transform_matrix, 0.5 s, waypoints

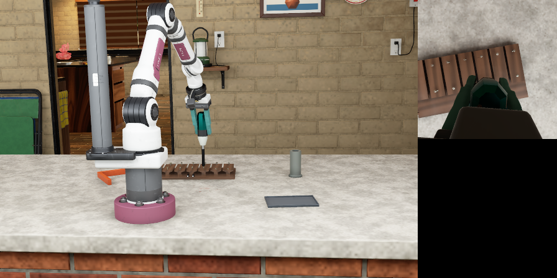R 453 -114 162, 34 -8 -94, -22 -97 1, 33. Camera -1460 -347 487, 98 11 -18, 11 -99 -2
matrix: 0.913 -0.225 0.341 0.453 -0.209 -0.974 -0.084 -0.114 0.351 0.006 -0.936 0.162; gripper: 0.033

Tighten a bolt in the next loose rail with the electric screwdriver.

matrix: 0.913 -0.226 0.341 0.452 -0.209 -0.974 -0.084 -0.114 0.351 0.005 -0.936 0.158; gripper: 0.000
